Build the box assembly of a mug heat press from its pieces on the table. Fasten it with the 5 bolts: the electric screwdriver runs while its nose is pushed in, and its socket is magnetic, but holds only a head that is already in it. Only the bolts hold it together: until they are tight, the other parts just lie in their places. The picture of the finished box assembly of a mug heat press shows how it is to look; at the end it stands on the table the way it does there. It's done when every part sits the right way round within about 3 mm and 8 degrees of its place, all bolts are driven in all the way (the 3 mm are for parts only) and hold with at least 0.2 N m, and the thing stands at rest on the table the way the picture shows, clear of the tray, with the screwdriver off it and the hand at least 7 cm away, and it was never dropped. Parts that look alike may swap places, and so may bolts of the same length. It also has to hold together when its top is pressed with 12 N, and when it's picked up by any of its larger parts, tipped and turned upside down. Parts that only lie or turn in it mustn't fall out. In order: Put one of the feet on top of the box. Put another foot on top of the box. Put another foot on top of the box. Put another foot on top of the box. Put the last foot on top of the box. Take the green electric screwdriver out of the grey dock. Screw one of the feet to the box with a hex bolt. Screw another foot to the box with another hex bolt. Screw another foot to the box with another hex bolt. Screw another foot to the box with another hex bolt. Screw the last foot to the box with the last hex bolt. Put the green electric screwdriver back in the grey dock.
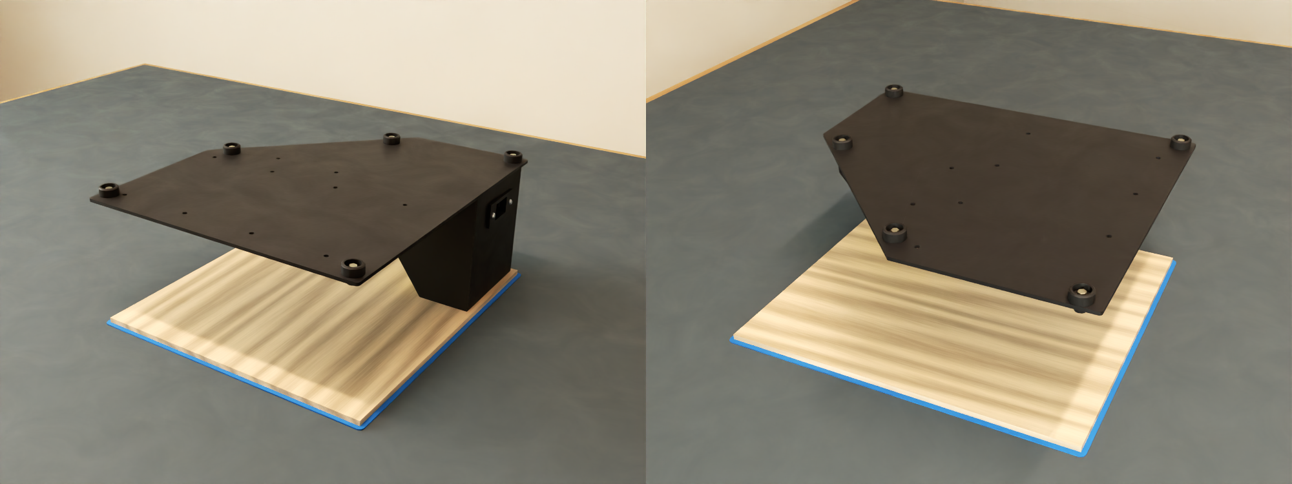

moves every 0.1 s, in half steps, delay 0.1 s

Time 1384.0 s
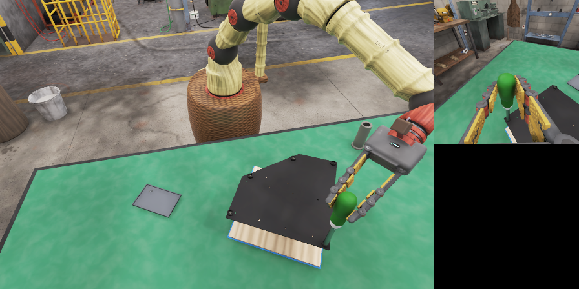C545 R560617321430549448440499580035e550552440

hold
hold
hold
R496504503
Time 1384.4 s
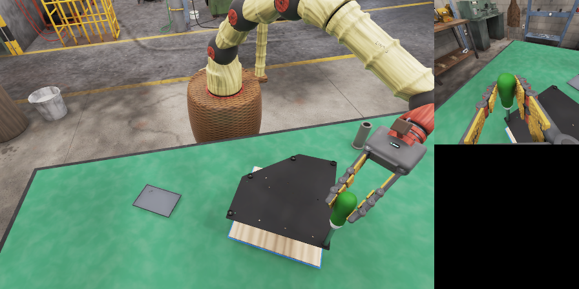C545 R560617321430549448440499580035e550552440

hold
R497504501
hold
R497506501
